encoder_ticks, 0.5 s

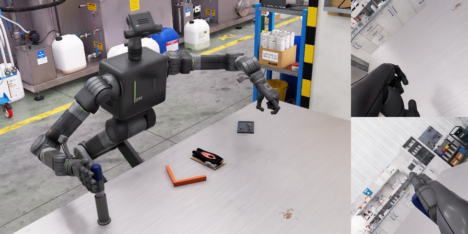R joints -16 46 40 108 133 -15 10, 470 -500 216, 76 64 12, 61 -77 20, 30, tips 55 104 75, 26 143 97, 4 154 102, -18 145 98, -40 123 85. L joints 84 61 -63 105 61 -77 42, 565 301 133, 0 0 -100, -100 0 0, 21, tips 17 -21 107, 17 -72 107, 6 -43 74, -10 -40 66, -22 -39 60. Torso joints 179. Base. Camera 1511 -1185 973, -65 63 -44, 71 70 -5
1861,2573,2505,3279,3560,1879,2159,30,55,104,75,26,143,97,4,154,102,-18,145,98,-40,123,85,3005,2737,1333,3248,2746,1170,2526,21,17,-21,107,17,-72,107,6,-43,74,-10,-40,66,-22,-39,60,179,0,0,2048

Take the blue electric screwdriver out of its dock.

1861,2579,2486,3294,3553,1908,2165,29,55,104,74,26,141,98,4,153,103,-18,145,97,-40,123,85,3005,2737,1333,3248,2747,1170,2526,22,17,-21,107,17,-72,107,6,-43,74,-10,-40,66,-22,-39,59,179,0,0,2048
